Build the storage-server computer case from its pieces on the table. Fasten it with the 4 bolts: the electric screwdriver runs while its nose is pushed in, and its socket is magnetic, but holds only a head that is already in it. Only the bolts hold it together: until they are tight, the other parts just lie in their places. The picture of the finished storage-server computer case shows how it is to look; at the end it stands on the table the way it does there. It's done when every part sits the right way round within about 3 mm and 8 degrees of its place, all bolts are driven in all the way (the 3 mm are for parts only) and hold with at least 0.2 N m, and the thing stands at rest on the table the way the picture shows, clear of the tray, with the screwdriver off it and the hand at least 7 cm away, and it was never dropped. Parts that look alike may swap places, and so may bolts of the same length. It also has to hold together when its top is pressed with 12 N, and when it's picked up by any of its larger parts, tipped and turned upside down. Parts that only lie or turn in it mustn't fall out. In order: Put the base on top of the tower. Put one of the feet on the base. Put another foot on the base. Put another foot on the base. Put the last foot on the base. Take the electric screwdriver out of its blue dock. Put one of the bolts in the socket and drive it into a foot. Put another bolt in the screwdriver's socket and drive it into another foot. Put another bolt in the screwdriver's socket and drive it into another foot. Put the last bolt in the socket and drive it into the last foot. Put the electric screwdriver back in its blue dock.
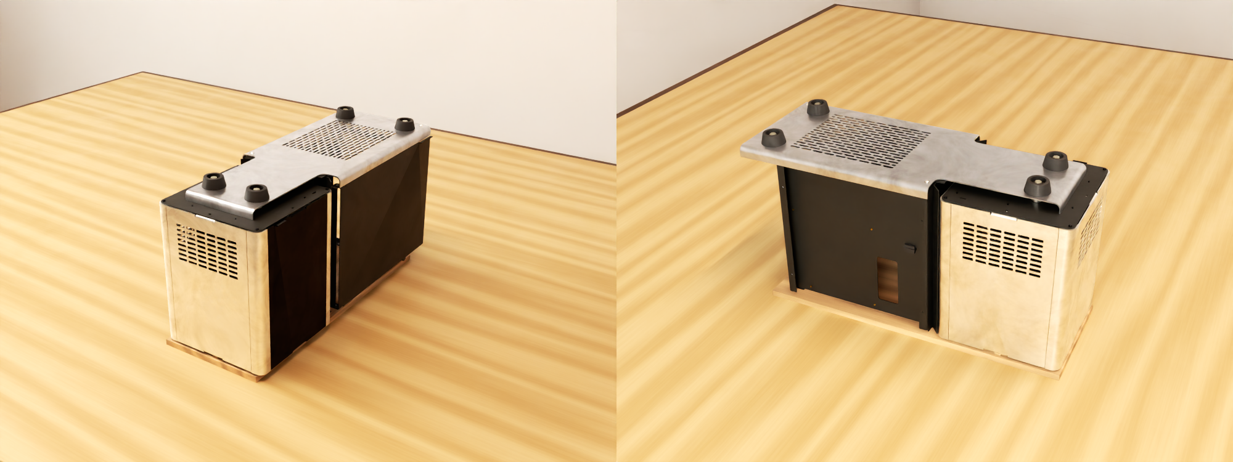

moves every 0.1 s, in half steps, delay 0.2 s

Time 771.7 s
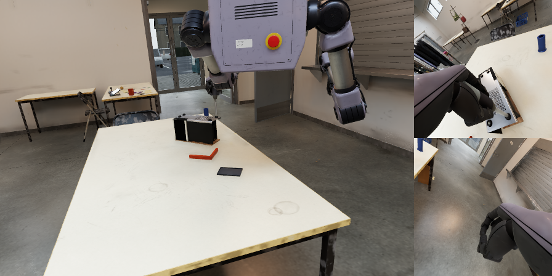C520 R652574579500600501524499597000t516541608i521551608m505544569r489541561l473538555e628569489 L506572657498600499591501458025t514482624i521443626m505442625r488457556l472460550e517542568

L502498499
L503498501
L504500502
L502500503
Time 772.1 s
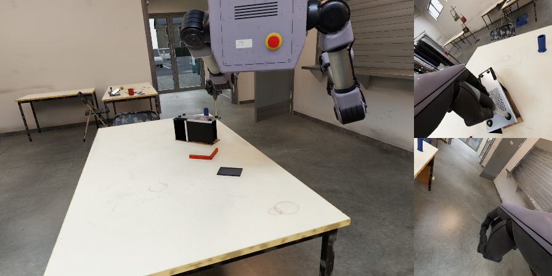C520 R652574579500600501524499597000t516541608i521551608m505544569r489541561l473538555e628569489 L506572657498600500591502458025t515482624i521443626m505442625r488457556l472460550e517543567

hold
L499498503
L499498503
L498498504
